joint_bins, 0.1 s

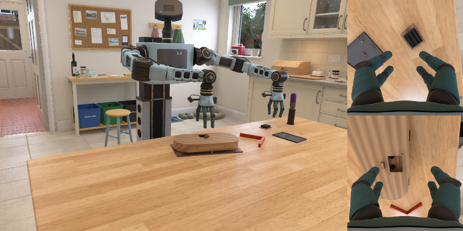R joints 80 17 -92 91 80 -86 -86, 442 -1 876, 0 -1 -100, -95 32 0, 104, tips 18 -60 131, 19 60 131, -19 60 131, -19 -59 131. L joints 24 78 -30 83 80 -82 -30, 424 535 855, 0 -1 -100, -87 49 -1, 54, tips 18 36 131, 19 -34 131, -19 -34 131, -19 34 131. Torso joints 687. Base. Camera 1449 -787 1228, -83 50 -25, 51 86 2

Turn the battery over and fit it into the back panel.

128 128 128 128 128 128 128 236 128 128 128 128 128 128 128 128 128 128 128 128 126 130 128 127 130 130 125 131 128 128 128 128 128 128 128 128 128 128 128 128 128 128 128 128
